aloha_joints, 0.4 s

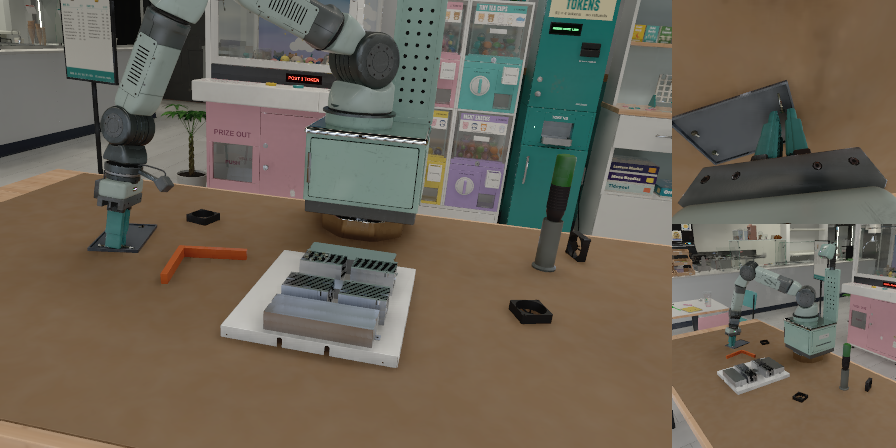R joints 45 61 -13 99 55 17 -22, 316 -442 18, 15 -9 -98, 98 17 13, 11. Camera 1210 152 428, -93 -17 -33, -20 98 7
[0.777, 1.070, -0.223, 1.736, 0.960, 0.301, -0.383, 0.12]

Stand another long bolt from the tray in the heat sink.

[0.777, 1.081, -0.221, 1.729, 0.961, 0.297, -0.382, 0.07]
